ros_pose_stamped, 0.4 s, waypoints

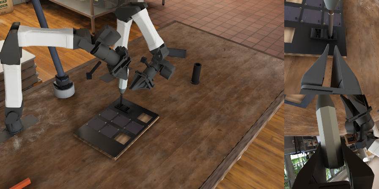R 320 90 204, 31 70 -65, -86 50 13, 34. L 293 172 87, 0 -86 -50, -100 0 0, 12. Camera 1034 -653 883, -51 62 -60, 75 66 4
right_pose: {position: {x: 0.3203, y: 0.0899, z: 0.2041}, orientation: {x: -0.427, y: 0.800, z: 0.259, w: 0.331}}
right_gripper: {position: 0.0338}
left_pose: {position: {x: 0.2931, y: 0.1718, z: 0.0867}, orientation: {x: 0.612, y: -0.614, z: 0.353, w: 0.351}}
left_gripper: {position: 0.0118}

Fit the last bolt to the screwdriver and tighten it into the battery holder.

right_pose: {position: {x: 0.3575, y: 0.0824, z: 0.1952}, orientation: {x: -0.393, y: 0.824, z: 0.319, w: 0.256}}
right_gripper: {position: 0.0239}
left_pose: {position: {x: 0.2942, y: 0.1730, z: 0.0876}, orientation: {x: 0.612, y: -0.614, z: 0.354, w: 0.350}}
